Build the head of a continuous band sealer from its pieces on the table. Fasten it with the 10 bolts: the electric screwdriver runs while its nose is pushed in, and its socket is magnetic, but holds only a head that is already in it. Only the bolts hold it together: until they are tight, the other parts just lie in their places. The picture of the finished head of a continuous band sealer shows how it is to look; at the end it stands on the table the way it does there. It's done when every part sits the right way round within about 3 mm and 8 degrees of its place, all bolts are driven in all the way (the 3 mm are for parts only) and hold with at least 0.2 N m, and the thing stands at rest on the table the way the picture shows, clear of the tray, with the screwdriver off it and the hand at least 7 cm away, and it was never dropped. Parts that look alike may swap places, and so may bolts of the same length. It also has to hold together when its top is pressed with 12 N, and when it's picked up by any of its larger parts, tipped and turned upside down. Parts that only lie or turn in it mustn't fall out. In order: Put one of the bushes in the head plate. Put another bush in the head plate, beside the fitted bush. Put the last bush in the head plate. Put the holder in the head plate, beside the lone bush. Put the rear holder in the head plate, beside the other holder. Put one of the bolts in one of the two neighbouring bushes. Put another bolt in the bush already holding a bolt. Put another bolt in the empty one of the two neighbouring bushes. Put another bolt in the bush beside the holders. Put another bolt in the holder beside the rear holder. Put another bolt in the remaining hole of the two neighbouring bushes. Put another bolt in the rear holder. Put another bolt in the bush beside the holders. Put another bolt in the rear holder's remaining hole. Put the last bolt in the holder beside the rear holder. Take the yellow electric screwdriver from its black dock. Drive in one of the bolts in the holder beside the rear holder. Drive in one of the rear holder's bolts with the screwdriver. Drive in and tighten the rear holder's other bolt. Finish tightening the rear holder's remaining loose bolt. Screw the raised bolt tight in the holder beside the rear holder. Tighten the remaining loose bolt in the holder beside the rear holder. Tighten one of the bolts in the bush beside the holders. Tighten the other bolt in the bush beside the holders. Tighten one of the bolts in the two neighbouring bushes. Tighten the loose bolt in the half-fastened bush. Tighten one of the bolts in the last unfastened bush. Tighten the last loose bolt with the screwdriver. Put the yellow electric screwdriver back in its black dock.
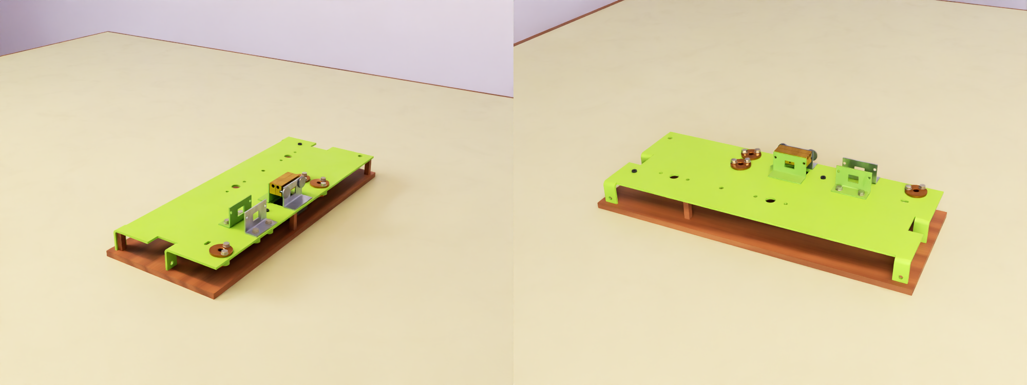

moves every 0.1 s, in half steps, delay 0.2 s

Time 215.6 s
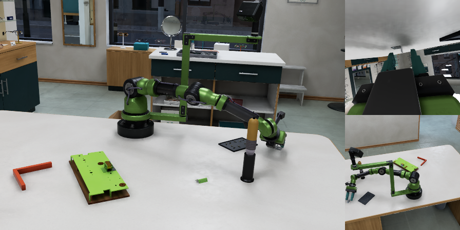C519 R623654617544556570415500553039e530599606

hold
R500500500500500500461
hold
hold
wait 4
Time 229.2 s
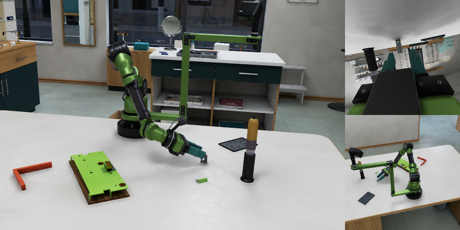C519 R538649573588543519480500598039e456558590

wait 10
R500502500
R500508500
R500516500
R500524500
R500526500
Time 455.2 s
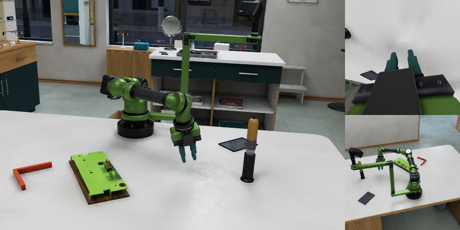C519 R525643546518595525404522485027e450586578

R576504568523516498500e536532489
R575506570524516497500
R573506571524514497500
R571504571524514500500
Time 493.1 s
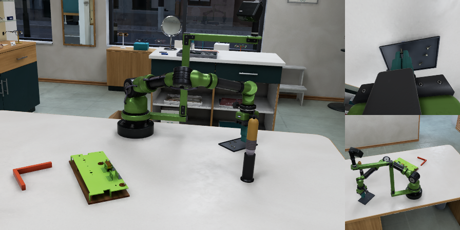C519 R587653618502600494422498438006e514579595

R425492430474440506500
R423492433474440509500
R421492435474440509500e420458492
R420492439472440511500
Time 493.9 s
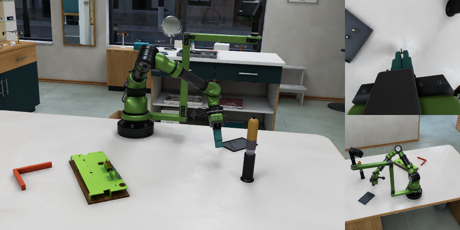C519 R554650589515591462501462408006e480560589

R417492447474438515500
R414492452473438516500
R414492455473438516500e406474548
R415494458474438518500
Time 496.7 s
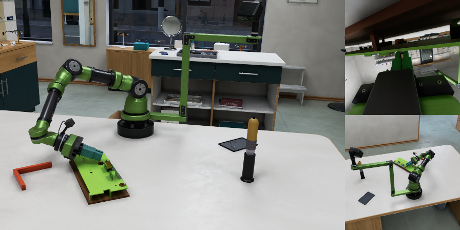C519 R445645551594534503497501600006e405580611

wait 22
R502504501
R503508500
R503508500
R502506501500498500500
R499506502
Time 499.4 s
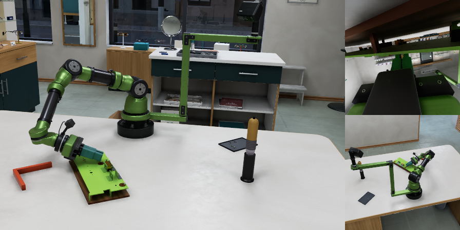C519 R445646551594534503497501600006e405581611

R499506502
R500506500
hold
hold
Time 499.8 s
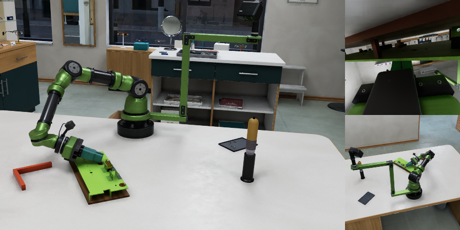C519 R445647551594534504496501600006e405582610

hold
hold
hold
hold
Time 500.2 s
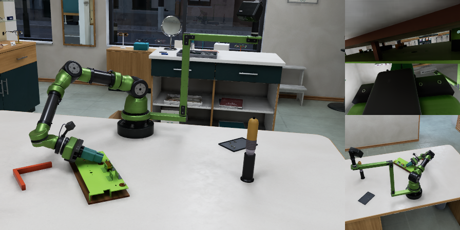C519 R445648551594534504496501600006e405582610

R500500500500500500514
R500500500500500500504
hold
R500496500
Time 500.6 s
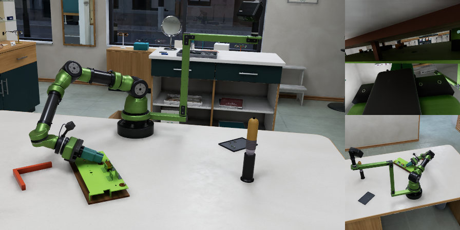C519 R445648551594534504496501600006e405582610

R500492500
R500486500
R500478500
R500476500
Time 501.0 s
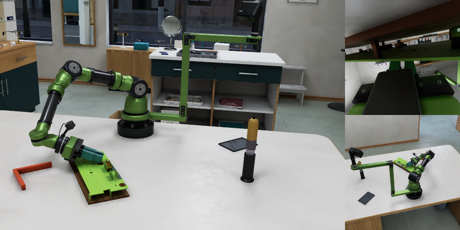C519 R445647551594534504496501600010e405582610

R500478500500500500517
R500484500
R500490500
hold
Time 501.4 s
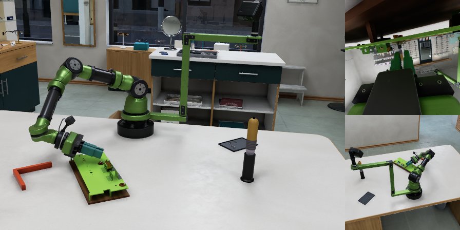C519 R445642551594534504496501600010e405578611

hold
hold
hold
hold
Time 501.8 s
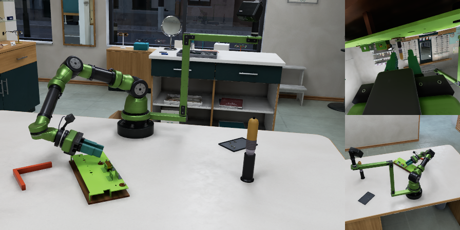C519 R445641551594534504496501600027e405578612

hold
hold
hold
hold
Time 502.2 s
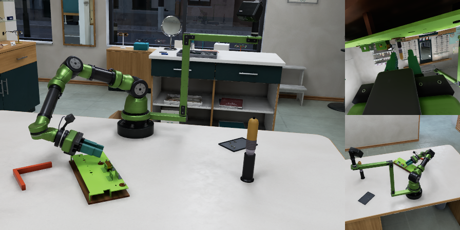C519 R445641551594534504496501600027e405578612

hold
hold
hold
hold
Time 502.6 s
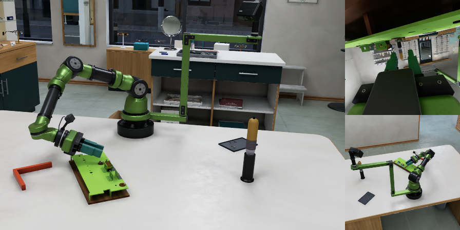C519 R445641551594534504496501600027e405578612

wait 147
R502488504
R502472510
R504450514
R506430518e525436517
R507418522e538422517
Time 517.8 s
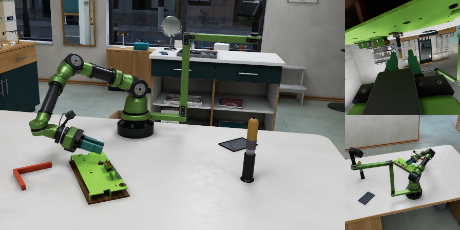C519 R446637552594534504496501600027e406575613

R506414524e544424519
R506416524e541434522
R506418524e541440522
R506434521501500498500e538454517
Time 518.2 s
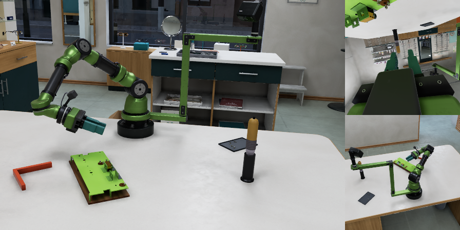C519 R447619557594535503496501600027e413560617

R507454514e532468509
R503476505
R500490503
R500498500
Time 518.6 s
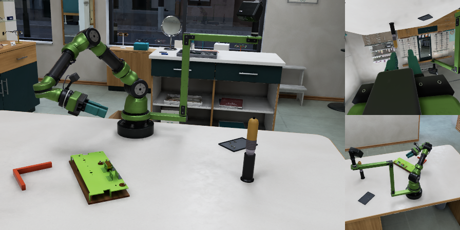C519 R448607561594534503496501600027e421550621

hold
hold
hold
hold
hold
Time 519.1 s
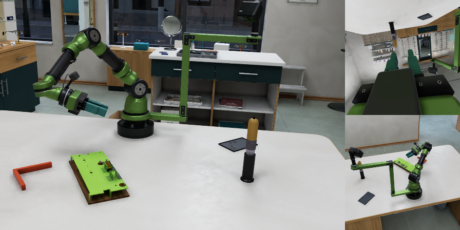C519 R448606561594534503496501600027e422549621

hold
R507498498
R519494493
R533490486500498503500
R547488480500498506500
R561486478
R576482476502500504500
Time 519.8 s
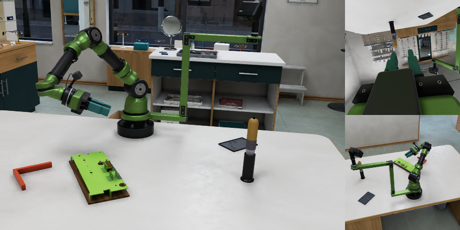C519 R452605559594535504495501600027e424548621

R590478475500498506500
R605476479501496508500
R619476484499498510500
R631478492499498510500e554474504
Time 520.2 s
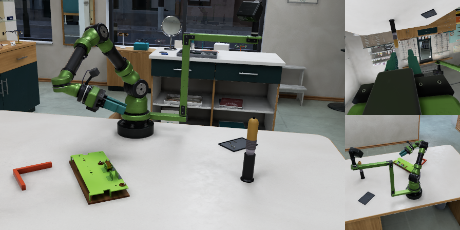C519 R465602555592538505495500600027e431544618

R642478501497496510500
R651478514495496512500
R660480529495498512500
R665484547494498513500
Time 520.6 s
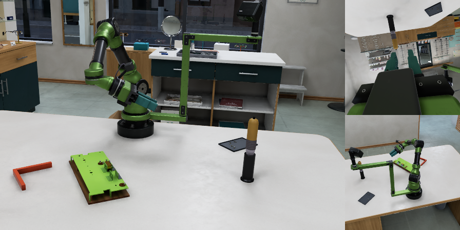C519 R496596552589545508491500600027e444538619

R666488564491496513500
R664490583487496512500
R655492599485498511500
R643494610487504510500
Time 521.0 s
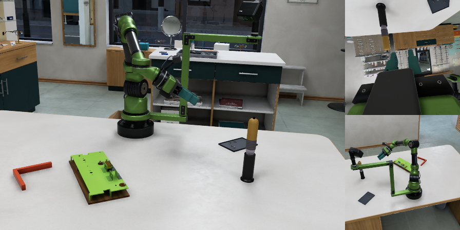C519 R527593560584553508489503599027e459532625

R630492609493512502500
R612486594507526492500
R593482564528546482500
R573480523558568473500
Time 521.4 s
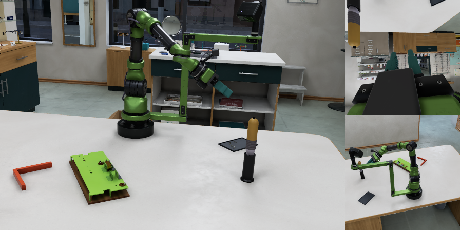C519 R563591584581559501490512599027e470528639

R546486477585588465500
R517502438604600463500
R493524420611602463500
R474544417614602466500
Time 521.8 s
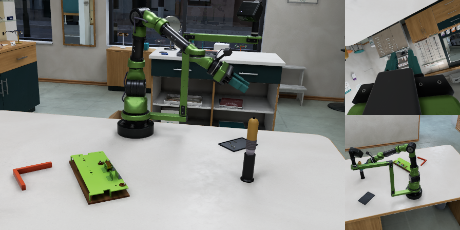C519 R579588590586548482535471589027e472528642

R462564428615600467500
R455578442613600470500
R452590467612598475500
R450596491612596480500
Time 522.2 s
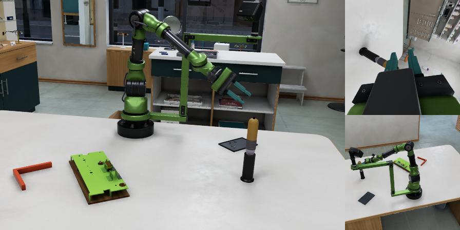C519 R575597574575553460556417496027e473530632

R453598515611594485500
R460592537610592489500e505518457
R469584558606588494500
R477570573602584498500
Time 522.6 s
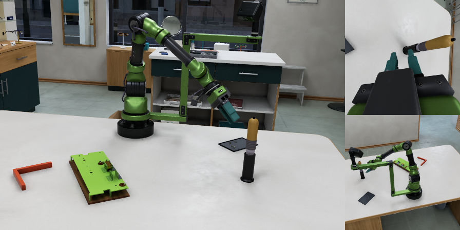C519 R564617571557575466506455411027e473534621

R486554580601580502500
R493536584598574505500
R502518584593566509500
R509504582589560510500
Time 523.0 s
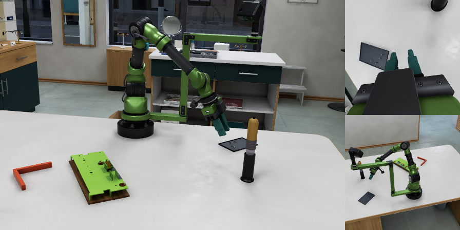C519 R559631583547588494452520414027e474538613

R514494576585556512500e505520473
R516484567579550513500
R520476557573542510500
R520472547567536511500
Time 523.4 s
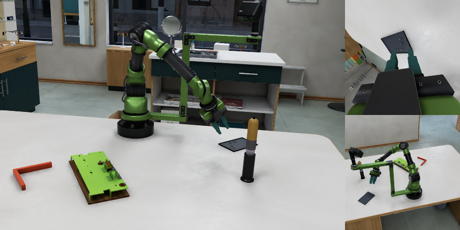C519 R560635601547582532420555476027e475542606

R521470537562530511500e506516481
R519468530553526509500
R517470520546522508500
R514474515539516507500
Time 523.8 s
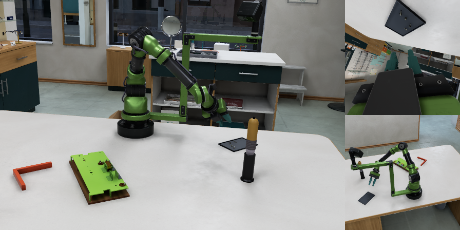C519 R565628614555560557417543535027e475546601

R512480510530512505500
R509486508521510503500
R505490504513506503500
R502496501506502502500
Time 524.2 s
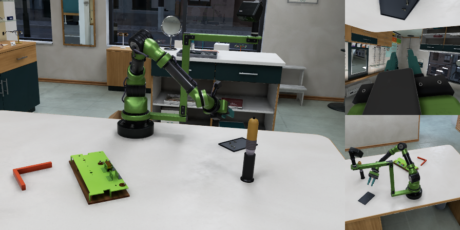C519 R568623617561545565421525556027e475548599

hold
R500500500
hold
hold
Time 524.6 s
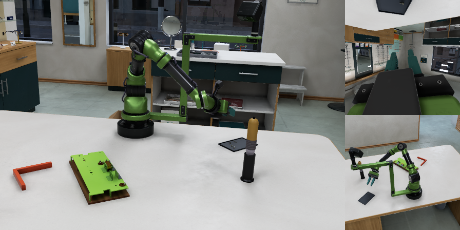C519 R569621618562542566422520560027e475549598

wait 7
R501508498
R504522498
R508542497501500498500
R512562495
R515574495
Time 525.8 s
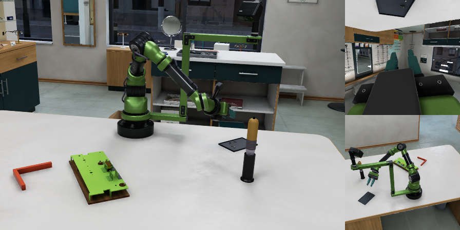C519 R570625618562542566422520560027e476550597

R517578493
R514572493
R511562494
R507544495
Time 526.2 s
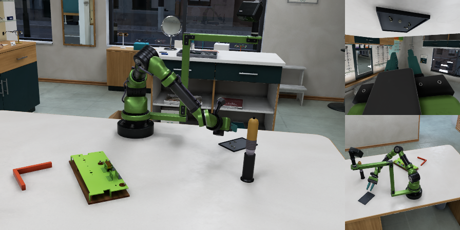C519 R573641616562541567422520560027e481562588

R503526500
R500512500
hold
hold
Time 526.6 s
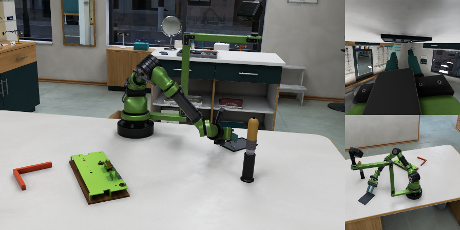C519 R574649616562541567422520560027e484569584

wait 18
R500500500500500500484
R500504500
R500510500
R500518503
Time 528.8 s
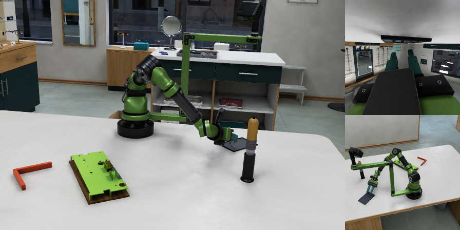C519 R574649616562541567422520560027e484570584

R500522503
R499520502
R500516500
R500512500
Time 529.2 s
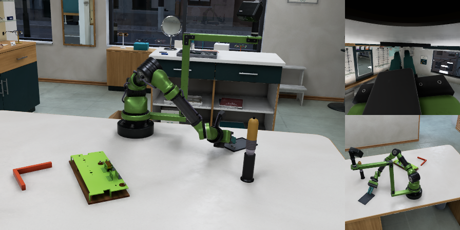C519 R574652616562541567422520560011e485572583

hold
R500504500
R500504500500500500489
hold
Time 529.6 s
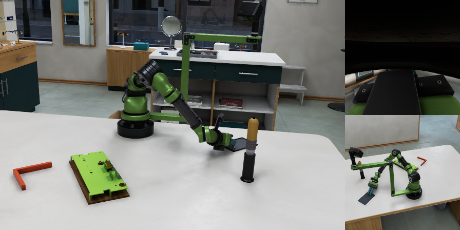C519 R574655616562541567422520560011e485574582

hold
hold
hold
R501504498497500500500
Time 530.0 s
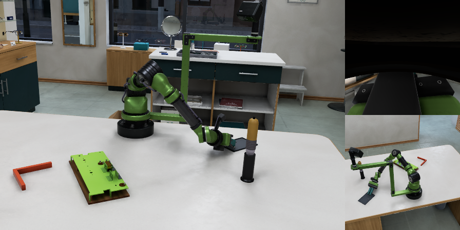C519 R574655616562541567422520560007e485574582

hold
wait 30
R498498499
R498488499
R491472495493498499500
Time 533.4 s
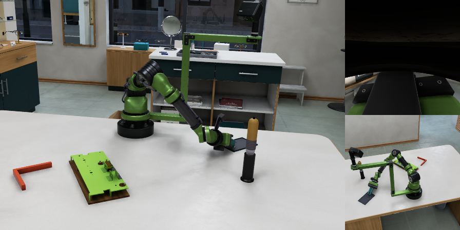C519 R574655616562541567422520560006e485574582

R478456489481494497500
R460448479470488495500
R444446470461482493500
R432450463456480493500
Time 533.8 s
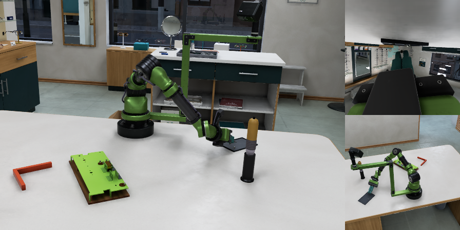C519 R572649615561545565422525557006e483567585

R427454459456476493500
R424460456457474495500
R421464453459474496500
R420468452459472496500
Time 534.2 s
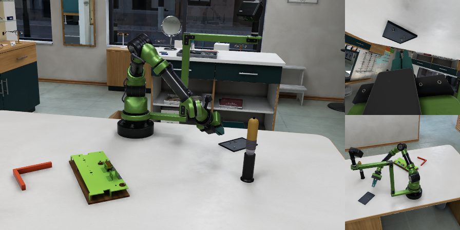C519 R558638607555561556417544534006e473550597

R421472451460470497500
R419476446462470499500
R418478445464468498500
R416480444466466500500
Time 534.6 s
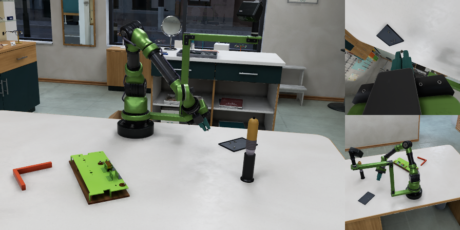C519 R541631597547576545415552502006e466540609

R419484441467466501500
R418486439470466501500
R418488439470466501500
R418490442473466501500
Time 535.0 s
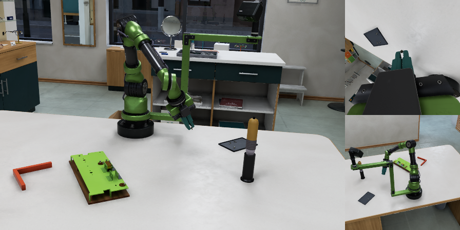C519 R523627585539586534419549469006e461536617

R418490445475466502500
R418490445476466500500
R418490442477464502500
R416492444480464501500
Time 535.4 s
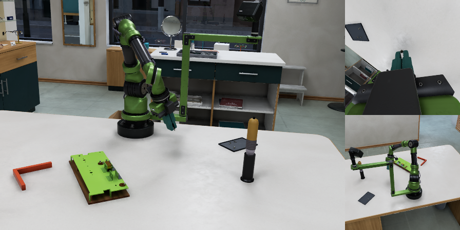C519 R505624572531592525430540440006e456535619

R415494448482464500500
R415494448482464500500
R417496447483464501500
R417500447483462501500
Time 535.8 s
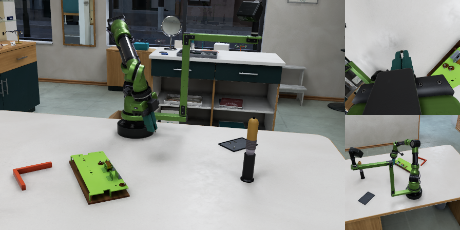C519 R487622561525595518450528418006e451536618

R418504445484460500500e458528475
R422508441486460498500
R426516439487458500500
R436524437487456500500
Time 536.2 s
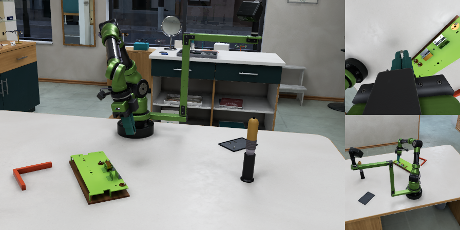C519 R469622549521597512475518405006e443541614

R447534430486454498500
R463542426486454498500
R480550428489456498500
R496558434490460499500
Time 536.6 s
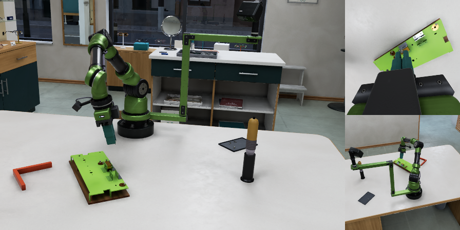C519 R455627535519598510508508401006e436551604

R511562444491468498500
R516558461493478499500
R511550478496488499500
R506540490497494500500
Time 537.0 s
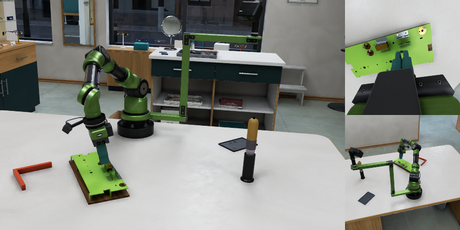C519 R453639521518598509536502407006e436566592

R503528497
R501514498
R500506500
hold
